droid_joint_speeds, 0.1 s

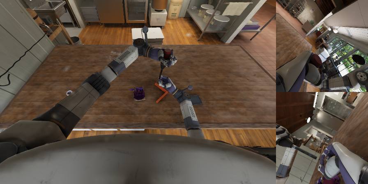R joints 3 13 0 82 121 -56 -5, 530 -137 150, 0 97 26, 100 0 1, 0, tips 18 39 106, 19 51 108, 7 43 71, -10 40 62, -21 40 57. L joints 62 -2 -53 53 133 -84 8, 466 -166 354, -95 -30 -1, -30 95 -1, 0, tips 16 -23 123, 20 -31 117, 7 -42 77, -10 -39 76, -22 -36 73. Torso joints 718. Base. Head 0 58. Camera 119 0 655, 53 0 -85, 0 -100 0

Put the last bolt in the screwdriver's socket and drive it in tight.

[0.00, 0.01, -0.01, 0.05, -0.01, 0.03, 0.04, 1.00, 0.000, 0.000, 0.000, 0.000, 0.000, 0.000, 0.000, 0.000, 0.000, 0.000, 0.000, 0.000, 0.000, 0.000, 0.000, 0.09, 0.06, -0.17, 0.00, 0.20, 0.06, -0.05, 1.00, 0.000, 0.000, 0.000, 0.000, 0.000, 0.000, 0.000, 0.000, 0.000, 0.000, 0.000, 0.000, 0.000, 0.000, 0.000, -0.013, 0.000, 0.000, 0.00, 0.00, 0.00]
